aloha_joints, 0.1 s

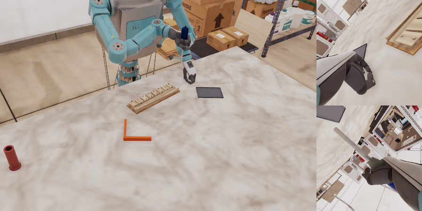R joints 76 12 -83 120 -19 -89 -11, 534 21 317, 93 -36 -1, 37 93 2, 0, tips 36 63 103, 20 36 70, 5 35 69. L joints 23 28 -43 118 3 -82 49, 453 147 -5, 0 0 -100, -100 -1 0, 0, tips 18 -37 106, 19 -56 107, 7 -44 69. Torso joints 259. Base. Camera 1548 -922 1060, -61 47 -64, 57 82 6
[0.408, 0.494, -0.747, 2.060, 0.049, -1.436, 0.863, 0.00, 0.018, -0.037, 0.106, 0.019, -0.056, 0.107, 0.007, -0.044, 0.069, 1.323, 0.215, -1.446, 2.103, -0.337, -1.552, -0.200, 0.00, 0.036, 0.063, 0.103, 0.020, 0.036, 0.070, 0.005, 0.035, 0.069, 0.259, 0.000, 0.000, 0.000]

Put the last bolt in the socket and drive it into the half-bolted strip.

[0.408, 0.494, -0.747, 2.059, 0.048, -1.435, 0.863, 0.00, 0.018, -0.037, 0.106, 0.019, -0.057, 0.107, 0.007, -0.044, 0.070, 1.323, 0.214, -1.441, 2.104, -0.330, -1.554, -0.201, 0.00, 0.035, 0.066, 0.102, 0.021, 0.046, 0.056, 0.006, 0.044, 0.058, 0.260, 0.000, 0.000, 0.000]
